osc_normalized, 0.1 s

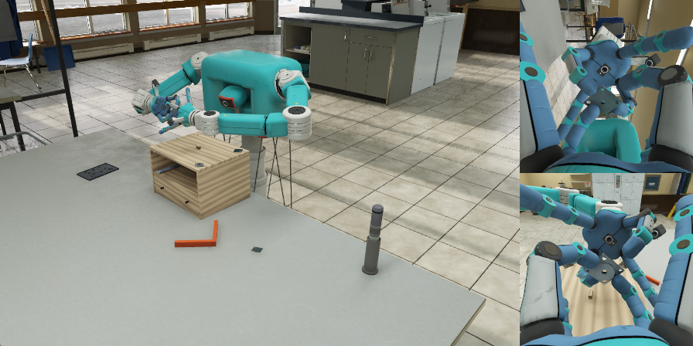R 442 49 1094, -1 100 1, 70 1 -72, 24, tips 0 -20 111, 85 0 117, 0 18 111, -84 0 118. L 446 42 1097, 0 -100 0, 71 0 71, 33, tips 0 26 111, 93 0 112, 0 -20 109, -93 0 112. Base. Camera 1349 1373 1588, -64 -63 -43, -70 71 0

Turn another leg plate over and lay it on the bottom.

[0.000, 0.000, 0.000, 0.000, 0.000, 0.000, 0.86, 0.000, 0.000, 0.000, 0.000, 0.000, 0.000, 0.000, 0.000, 0.000, 0.000, 0.000, 0.000, 0.000, 0.000, 0.000, 0.000, 0.000, 0.000, 0.23, 0.000, 0.000, 0.000, 0.000, 0.000, 0.000, 0.000, -0.014, -0.001, 0.000, 0.000, 0.000, 0.000, 0.000, 0.000]
